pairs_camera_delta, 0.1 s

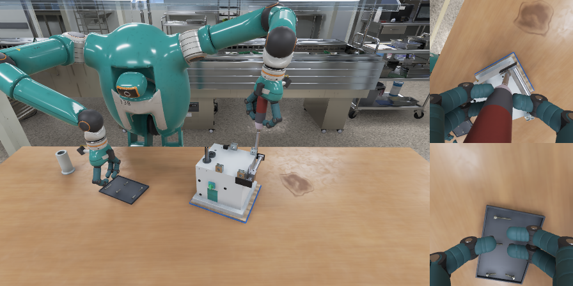R -374 132 841, 0 84 54, 18 -53 83, 12, tips 0 -15 130, 12 14 131, -12 14 130. L 138 -64 724, -9 77 63, 53 58 -62, 21, tips 0 20 129, 12 -17 130, -12 -20 130. Base. Camera 607, 0 -84 -54

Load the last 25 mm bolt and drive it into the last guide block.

R: position x=+0 y=+0 z=+0 grip=+1 thumb thumb_x=+0 thumb_y=+0 thumb_z=+0 index index_x=+0 index_y=+0 index_z=+0 middle middle_x=+0 middle_y=+0 middle_z=+0 | L: position x=+1 y=+0 z=+0 grip=-15 thumb thumb_x=+0 thumb_y=-13 thumb_z=-8 index index_x=+0 index_y=+11 index_z=-6 middle middle_x=+0 middle_y=+9 middle_z=-5 | base forward=+0 left=+0 turn_left=+0.0
